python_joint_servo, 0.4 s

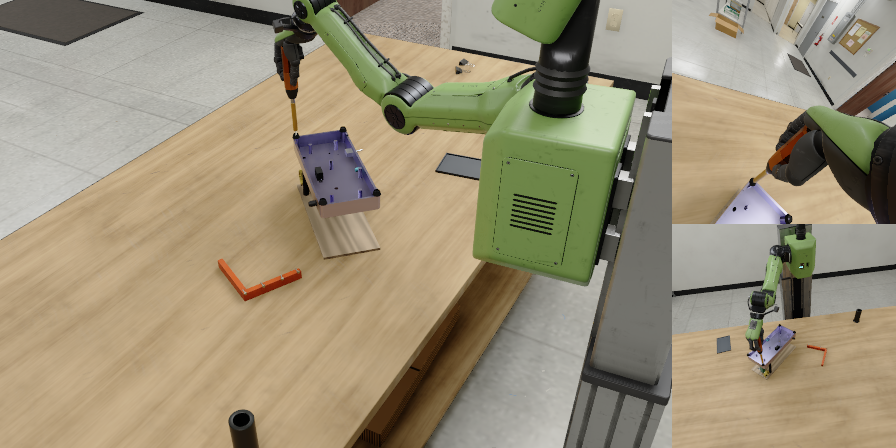R joints 63 23 65 -94 19, 692 -404 298, 3 2 -100, 81 -59 1, 20, tips 15 28 124, 24 62 125, 6 65 124, -10 43 56. Torso joints 663. Base. Camera -69 862 937, 38 -72 -58, -90 -44 -4
arm.servo_j([1.107, 0.397, 1.136, -1.637, 0.340])
arm.gripper.move(0.020)
arm.move_thumb(0.015, 0.028, 0.124)
arm.move_index(0.024, 0.062, 0.125)
arm.move_middle(0.006, 0.065, 0.124)
arm.move_ring(-0.010, 0.043, 0.056)
torso.move(0.663)
base.move(0.000, 0.000, 0.000)

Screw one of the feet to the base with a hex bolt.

arm.servo_j([1.101, 0.397, 1.142, -1.637, 0.346])
arm.gripper.move(0.005)
arm.move_thumb(0.016, 0.048, 0.117)
arm.move_index(0.022, 0.053, 0.122)
arm.move_middle(0.006, 0.055, 0.120)
arm.move_ring(-0.010, 0.042, 0.056)
